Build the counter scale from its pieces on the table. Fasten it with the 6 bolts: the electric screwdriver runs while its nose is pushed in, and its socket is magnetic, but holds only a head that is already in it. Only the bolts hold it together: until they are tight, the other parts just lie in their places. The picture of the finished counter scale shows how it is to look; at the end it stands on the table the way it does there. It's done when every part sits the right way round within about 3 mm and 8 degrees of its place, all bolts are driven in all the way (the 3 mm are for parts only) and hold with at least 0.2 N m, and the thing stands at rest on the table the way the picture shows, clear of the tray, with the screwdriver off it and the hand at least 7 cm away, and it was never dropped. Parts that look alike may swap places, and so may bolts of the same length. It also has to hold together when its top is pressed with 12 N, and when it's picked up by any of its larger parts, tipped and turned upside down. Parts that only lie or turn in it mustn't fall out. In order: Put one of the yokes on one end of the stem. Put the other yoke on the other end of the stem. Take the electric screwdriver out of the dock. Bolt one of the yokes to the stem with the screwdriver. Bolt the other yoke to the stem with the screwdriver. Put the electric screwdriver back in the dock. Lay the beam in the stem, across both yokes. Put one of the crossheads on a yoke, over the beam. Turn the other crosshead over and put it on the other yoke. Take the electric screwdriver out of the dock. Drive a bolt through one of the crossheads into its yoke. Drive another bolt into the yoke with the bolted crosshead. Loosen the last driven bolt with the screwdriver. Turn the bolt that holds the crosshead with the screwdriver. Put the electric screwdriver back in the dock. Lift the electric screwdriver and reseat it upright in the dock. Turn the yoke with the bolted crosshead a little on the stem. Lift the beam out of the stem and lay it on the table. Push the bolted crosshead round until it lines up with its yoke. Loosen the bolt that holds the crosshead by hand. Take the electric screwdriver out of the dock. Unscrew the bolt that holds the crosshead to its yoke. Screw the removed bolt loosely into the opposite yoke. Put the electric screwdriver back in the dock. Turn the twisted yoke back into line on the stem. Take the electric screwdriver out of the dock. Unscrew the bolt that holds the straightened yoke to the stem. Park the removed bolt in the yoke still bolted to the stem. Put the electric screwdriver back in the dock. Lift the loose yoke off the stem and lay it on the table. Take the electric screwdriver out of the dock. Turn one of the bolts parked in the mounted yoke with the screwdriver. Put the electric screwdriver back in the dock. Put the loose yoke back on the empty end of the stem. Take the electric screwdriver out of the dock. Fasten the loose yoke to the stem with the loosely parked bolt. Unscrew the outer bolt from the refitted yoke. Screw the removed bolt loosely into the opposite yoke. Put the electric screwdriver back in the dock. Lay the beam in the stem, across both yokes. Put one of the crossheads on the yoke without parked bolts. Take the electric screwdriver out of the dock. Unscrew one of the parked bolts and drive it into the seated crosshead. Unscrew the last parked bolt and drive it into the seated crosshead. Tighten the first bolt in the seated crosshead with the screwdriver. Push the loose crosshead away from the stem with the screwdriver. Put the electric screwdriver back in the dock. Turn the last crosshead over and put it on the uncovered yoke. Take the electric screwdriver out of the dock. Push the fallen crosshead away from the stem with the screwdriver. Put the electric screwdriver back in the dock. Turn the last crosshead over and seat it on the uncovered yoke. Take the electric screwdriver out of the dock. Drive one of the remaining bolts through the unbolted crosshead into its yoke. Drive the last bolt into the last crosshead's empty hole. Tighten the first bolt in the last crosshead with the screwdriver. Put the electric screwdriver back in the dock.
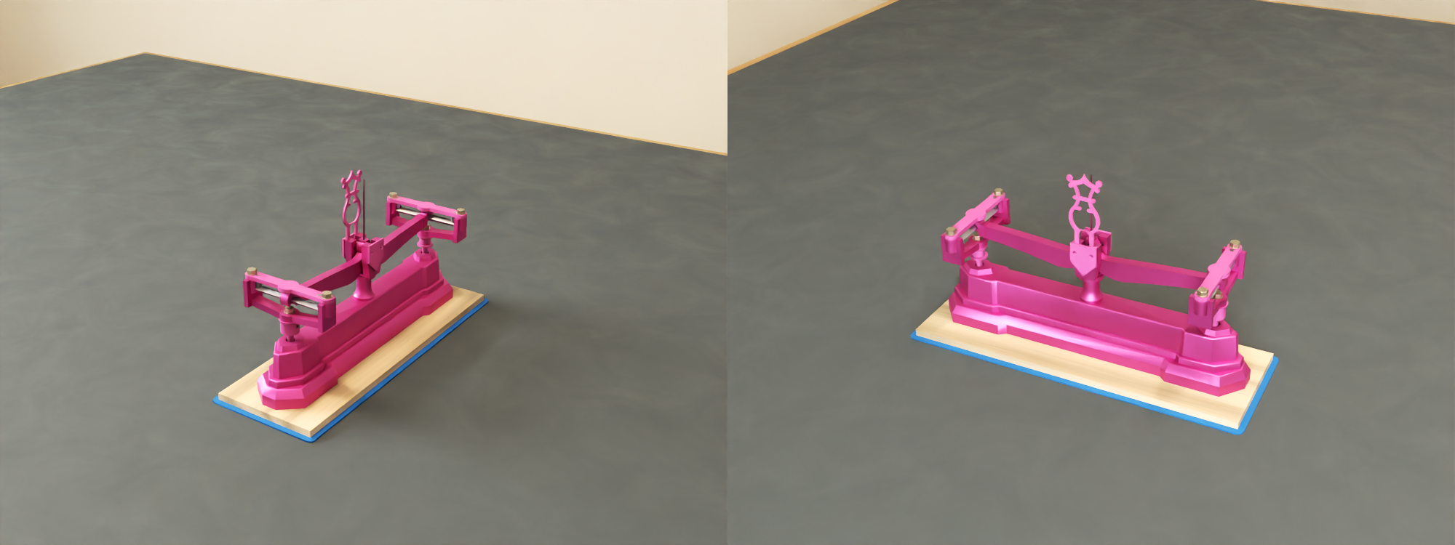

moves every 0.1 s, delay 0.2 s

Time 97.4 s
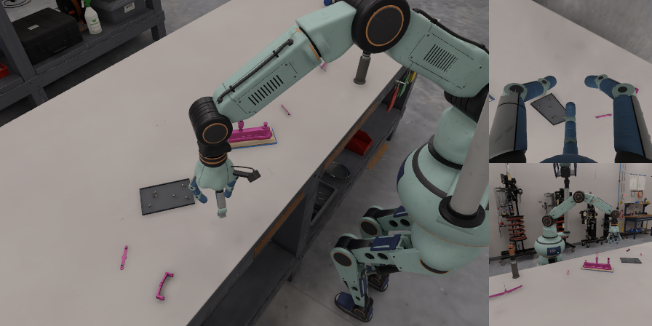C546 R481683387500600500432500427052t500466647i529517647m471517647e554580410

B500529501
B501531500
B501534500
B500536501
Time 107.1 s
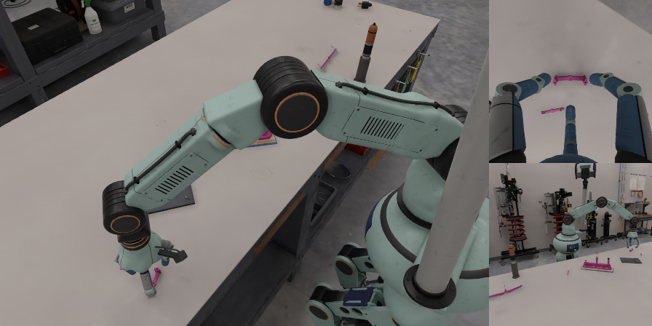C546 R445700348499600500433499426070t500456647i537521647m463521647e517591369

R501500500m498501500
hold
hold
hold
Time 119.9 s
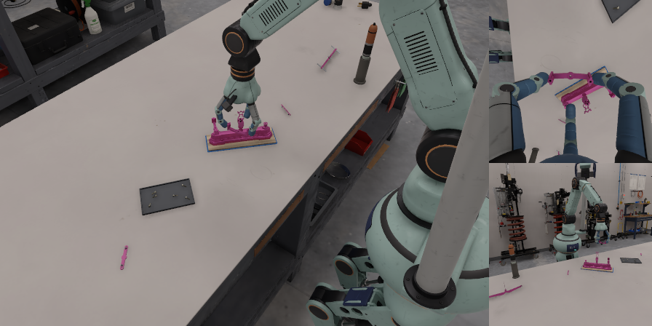C546 R497669447497600499443499582069t500454646i539523646m468519645e557553412

R529514540501526500500
R528518538500528500500
R525522534500529500500
R521524529500527499500
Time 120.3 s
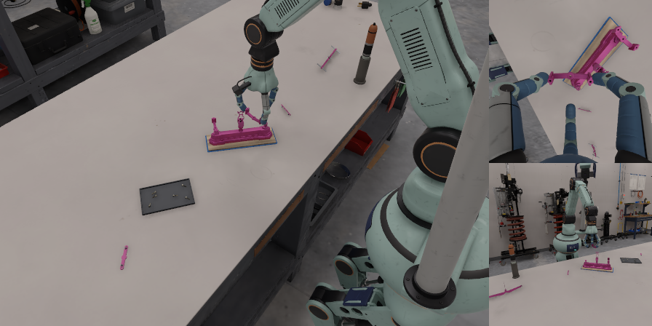C546 R511675468498600501484498599069t500454646i539523646m468519645e559556422

R516523522500523499500
R510519514500518500500
R505514507500512500500
R502508503500506500500
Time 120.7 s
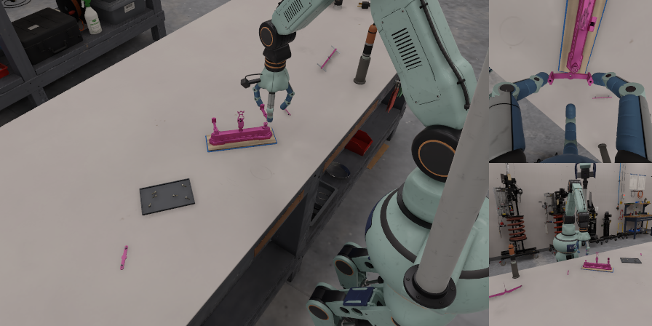C546 R519685479499600501523499597069t500454646i539523646m468519645e558562431

hold
hold
hold
hold
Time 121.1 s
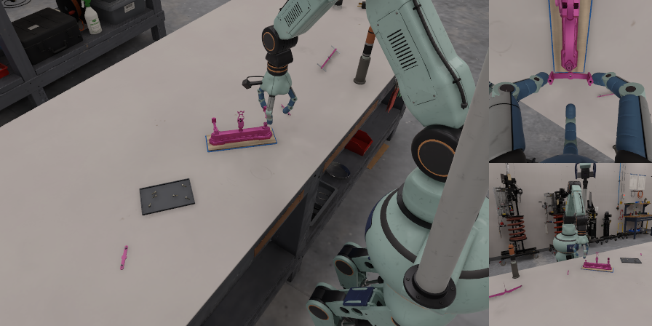C546 R520688481499600501531500595069t500454646i539523646m468519645e557563432

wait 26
R500501500
R499503500
R498505500
R498508499500499500500
R498509499
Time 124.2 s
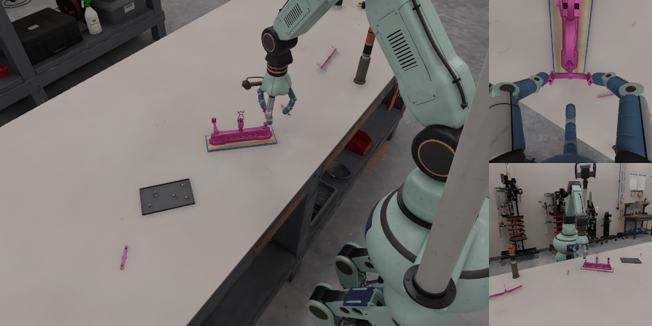C546 R520689481499600501530500595069t500454646i539523646m468519645e557563432

R498507500500499500500
R498504500
hold
hold
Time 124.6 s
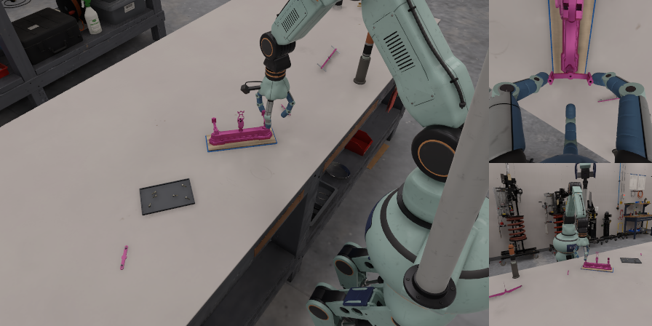C546 R519692480499600501529500596069t500454646i539523646m468519645e555566433

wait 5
R501501500
hold
R500502500
R500503499
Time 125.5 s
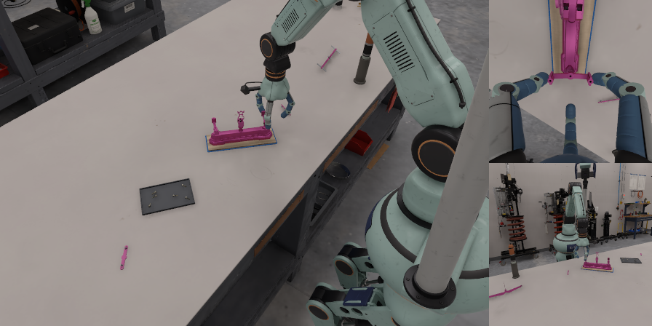C546 R519693480499600501529500596069t500454646i539523646m468519645e555566433

R500503499
R500503500
hold
Rm500500501
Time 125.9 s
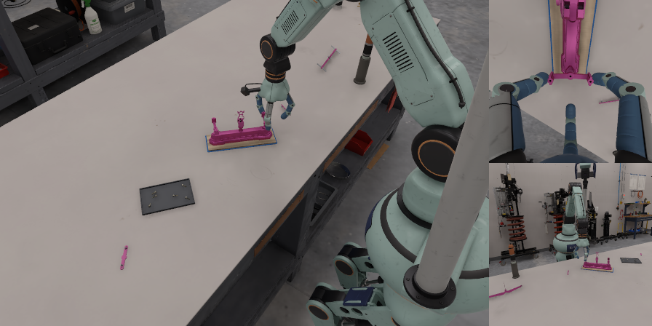C546 R519694480499600501529500596069t500454646i539523646m468519645e555566434

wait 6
Rt500502500i498497500
Rt500499500i501500500
Rt500498500i502501500m498501500
Rt500496500i504502500m496502500
Rt500495500i505502500m490506500
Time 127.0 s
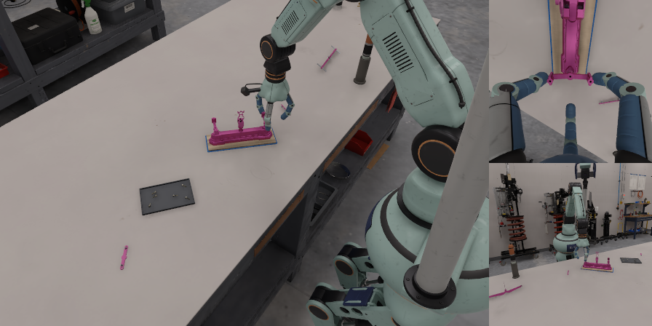C546 R519694480499600501529500596071t500453646i539524646m468519646e555566434

Rt500497500i503501500m490505500
Rt500500501
Rt500501500
hold
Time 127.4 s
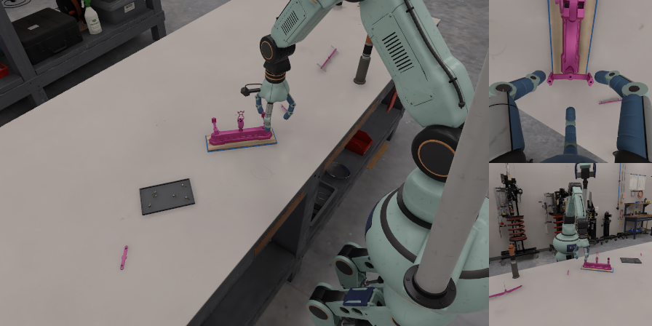C546 R519694480499600501529500596084t500449647i543525646m458524646e555567434

hold
R500499500
R500497500
R500494500
R501491500
R501487500
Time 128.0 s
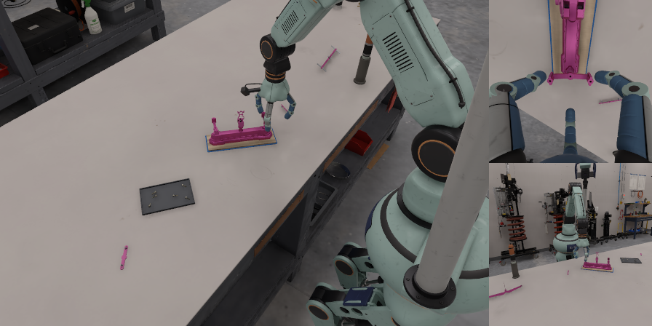C546 R519693480499600501529500596084t500450646i543525646m457525646e555566433

R500485500
R500485499
R500486499
R500489500
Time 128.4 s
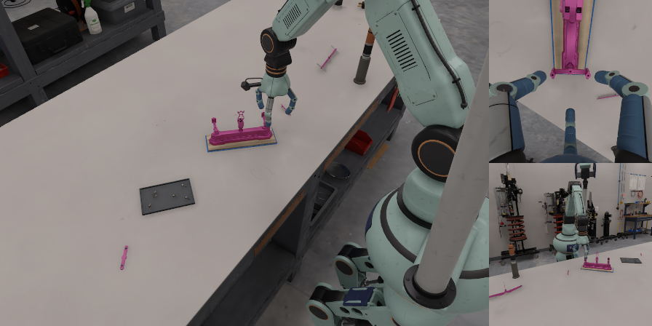C546 R519687480499600501529499596084t500450646i543525646m457525646e557562431

R500492500
R500495500
hold
hold
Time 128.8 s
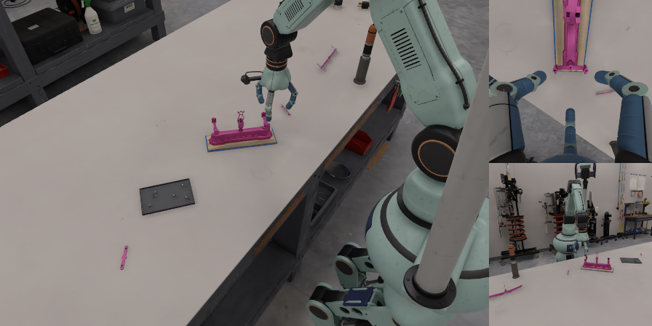C546 R519683480499600501529499596084t500450646i543525646m457525646e559561430

hold
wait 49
R502498502499500500500t500505500i496497500m505498500
R505493505
R510487510498501499500t500501500i498499500m502499500
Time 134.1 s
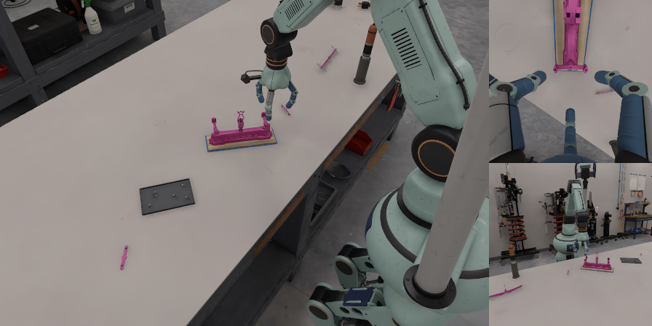C546 R519683480499600501529500596084t500450646i543525646m457525646e559561429

R517480514497502498500t500509499i488493499m512493499
R523475520498503498500t500518496i477487494m522487494
R528470524499505499500t500529491i465480486m534480486
R532469526499506499500t500531488i465480481m534480481
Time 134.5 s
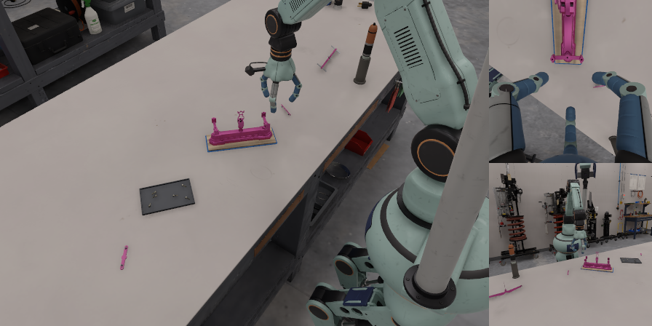C546 R525676485501600497531502595064t500458646i535520646m466520646e563558430

R533470527500506499500t500491504i513508506m487507506
R534471529501507499500
R535472529501507500500i523514510
R537471529502507500500
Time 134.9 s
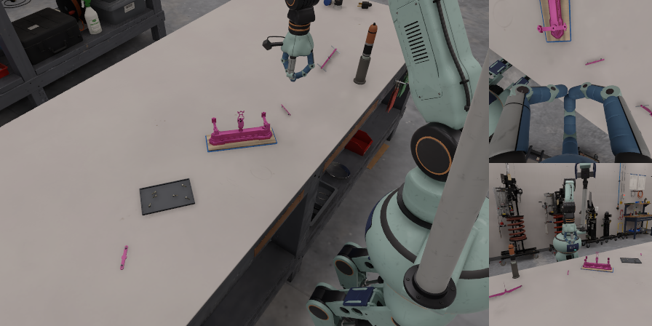C546 R539662497501600497539503592023t500476643i515508641m485508641e571555431

R537472530502507500500t500499500
R537472530502506500500
R537473530502506499500m499501500
R538474530503506499500
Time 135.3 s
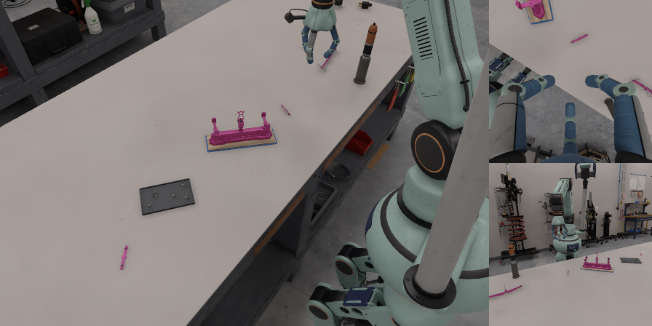C546 R555650510500600499549501587055t500464647i531518646m469517646e578555434

R538476530503506500500
R538477530502505500500
R538478531501504500500
R536481530
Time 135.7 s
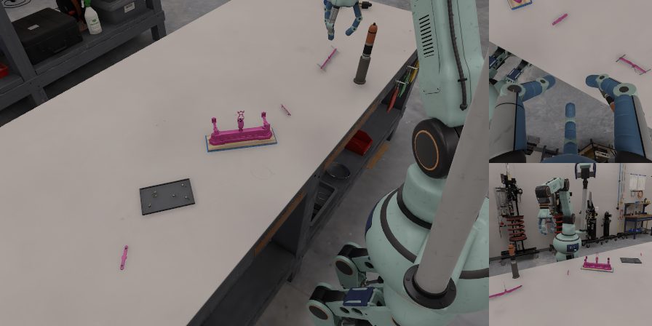C546 R572638524500600503557498582056t500464646i531518647m469518646e585557439

R532486526499501500500
R524491519498501500500
R516495514498500500500
R509498508
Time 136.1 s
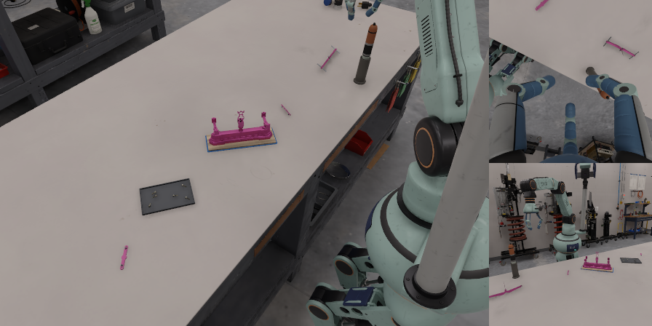C546 R587630536499600502559499580056t500464646i531518647m469518646e591565449

hold
hold
hold
hold
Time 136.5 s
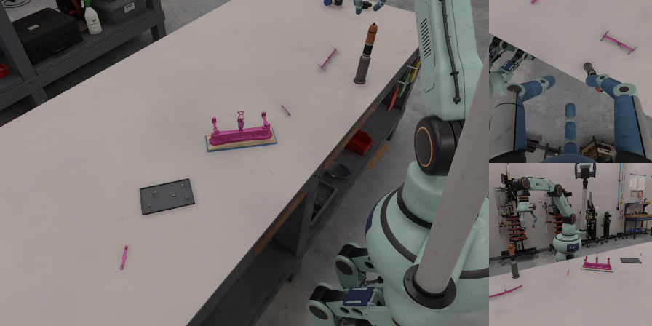C546 R590629539499600500559500581056t500464646i531518647m469518646e592567452

hold
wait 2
R500500500499500500500
B500499500
B500494500
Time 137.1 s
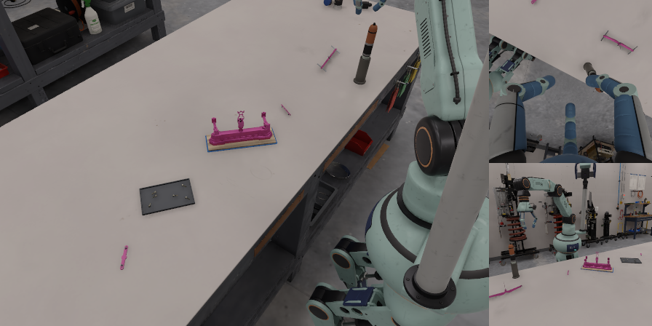C546 R590629539499600500559501581056t500464646i531518647m469518646e592567452

B499487500
B499480500
B499474500
R501501501 B499470500
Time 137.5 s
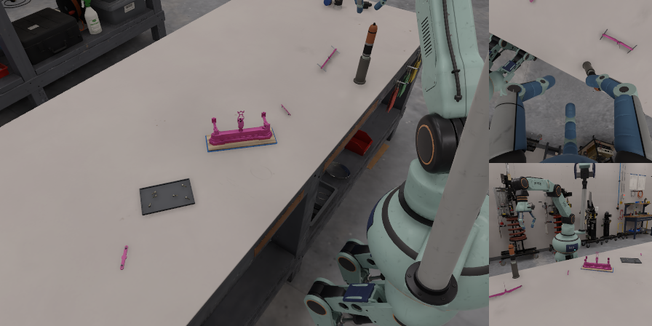C546 R593629543499600500559501581056t500464646i531518647m469518646e596568456

B498468501
B498467501
B499468500
B499472500
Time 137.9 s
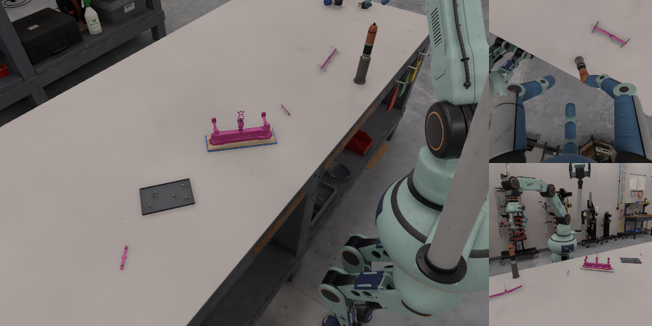C546 R602630554499600499559501581056t500464646i531518647m469518646e604568467

B499477500
B499483500
B499489500
hold
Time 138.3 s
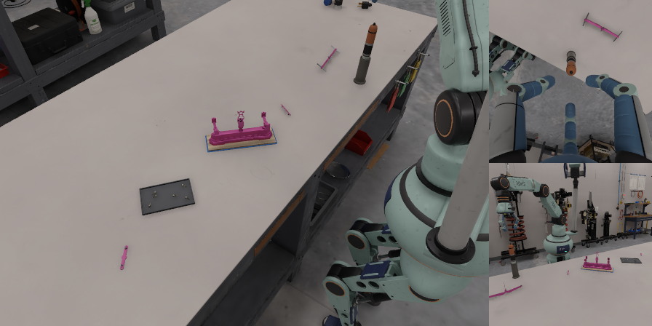C546 R608630562499600499559501581056t500464646i531518647m469518646e610568474

hold
hold
hold
hold
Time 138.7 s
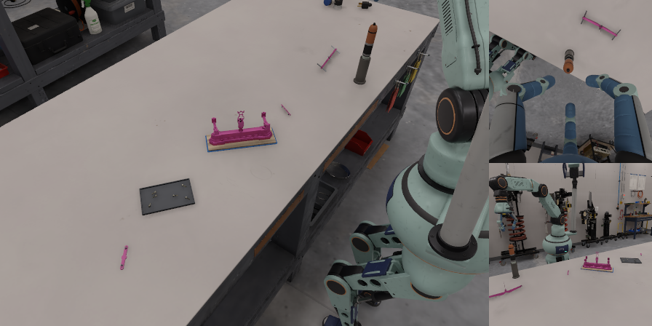C546 R609629563499600500559501581056t500464646i531518647m469518646e612568476

hold
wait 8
R500501500
R500505500
R500511500
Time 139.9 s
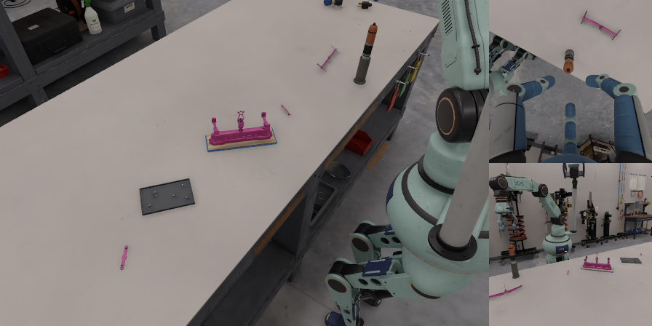C546 R609630563499600499559501581056t500464646i531518647m469518646e612568476

R500518500
R500523500
R500525500
R500522499
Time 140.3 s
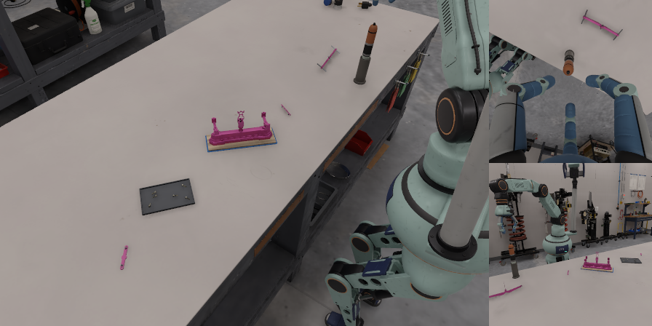C546 R609636563499600499559501581056t500464646i531518647m469518646e611568476

R500516499
R501510499
hold
R500501500
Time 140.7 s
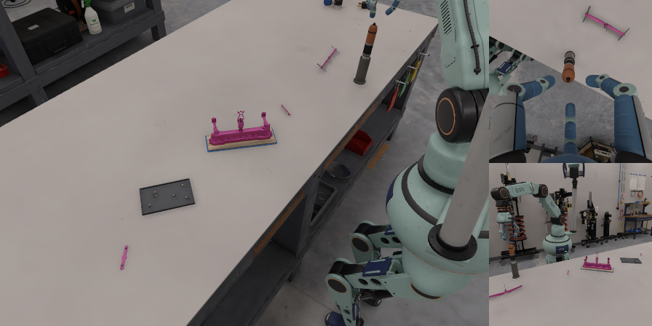C546 R609644563499600499559501581056t500464646i531518647m469518646e611569477

hold
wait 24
R501503500t500503499i495497499m505498499
R502508500t500507499i491495498m509495498
R503516500501500500500t500512497i485491495m515491495
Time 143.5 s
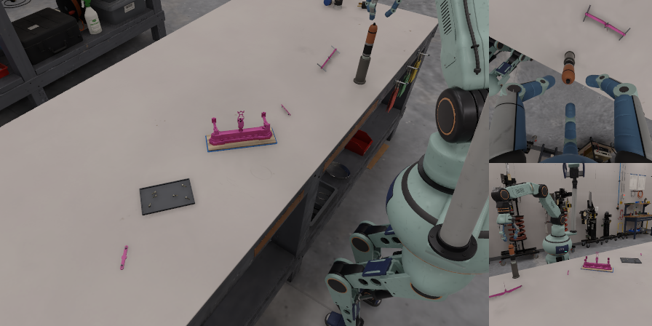C546 R609645562499600499559501581056t500464646i531518647m469518646e611569477

R503524500t500512497i486492495m514492495
R501530501t500495501i506504502m494504502
R499534501t500491503
R499534500t500491503m489506504
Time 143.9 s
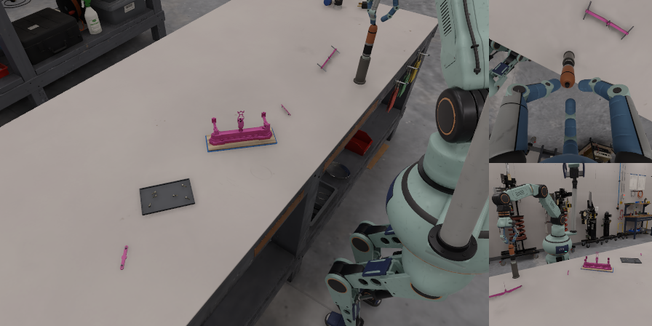C546 R610653563499600500559500581025t500477643i516509642m483510642e611570478

R500531499t500497501i505503501
R501527499
R501522500
R501517500
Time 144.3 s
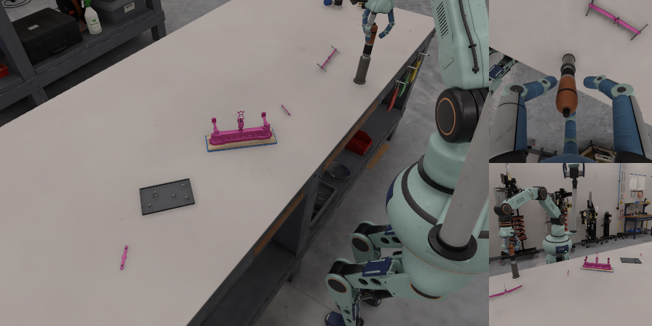C546 R610668562499600500559500581050t500467647i528516646m471516647e611574481

R501513500
R500507500
hold
hold
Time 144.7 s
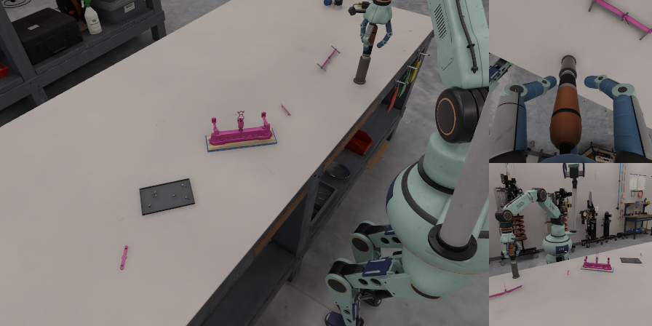C546 R610675563499600500559500581050t500467647i529517646m471517647e611577483

hold
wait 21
R500502501
R500504501
R500505501
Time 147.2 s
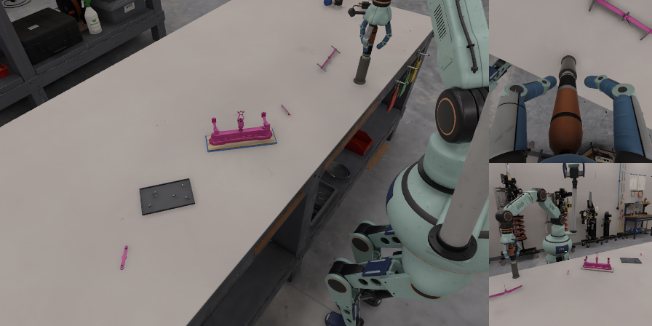C546 R610675563499600500559500581050t500467647i529517646m471517647e611577483

R500505501
R500505500
R500505500
hold
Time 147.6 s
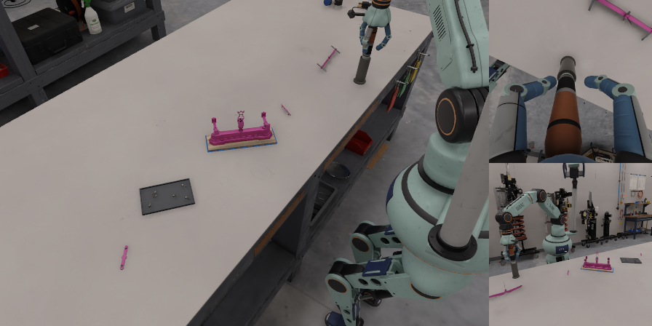C546 R610677563499600500559500581050t500467647i529517646m471517647e611578484

Rt500503499i497498499m503498499
Rt500512496i485491495m515491494
Rt500522491i473484487m527484486
Rt500526488i470483482m531483481
Rt500519492i486492492m515491492
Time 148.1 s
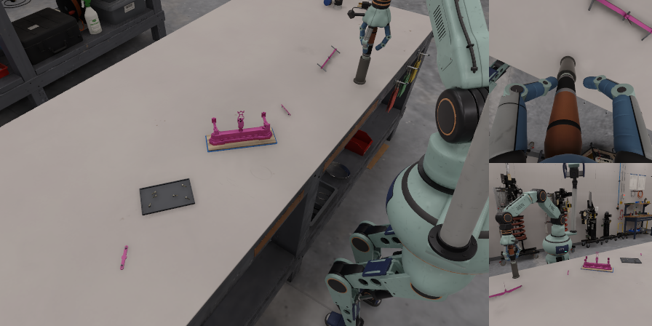C546 R610677563499600500559500581033t500472645i520511643m480511643e611578484

Rt500497503i514508507m487508507
Rt500502500i502501503m498501503
Rt500510496i492495497m508495497
Rt500520491i477486487m522487487
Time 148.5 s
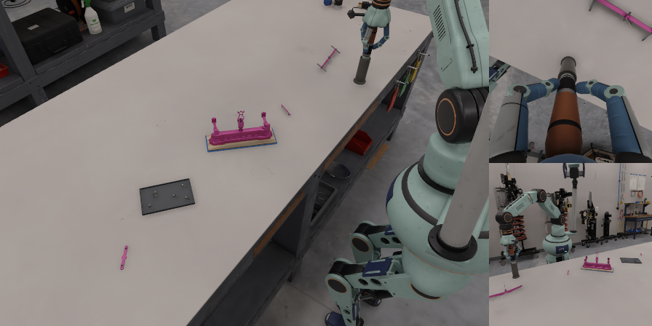C546 R610677563499600500559501581032t500472646i519511645m481511645e611578484

Rt500523489i477486484m523486484
R501503501t500522490i481488487m520488487
Rt500520491i483489489m517489489
Rt500526486i476486482m524485482
Rt500528485i475485480m525484480
Ri475484480
Rm525484480
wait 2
R501502500
R501500500
R501497500m525483480
